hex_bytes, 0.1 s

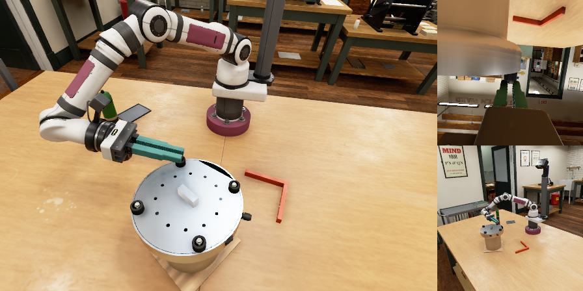R -70 340 325, 98 17 -13, 13 -1 99, 8. Camera 552, 3 69 72, 100 -5 0

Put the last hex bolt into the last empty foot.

800800800800800800AF8
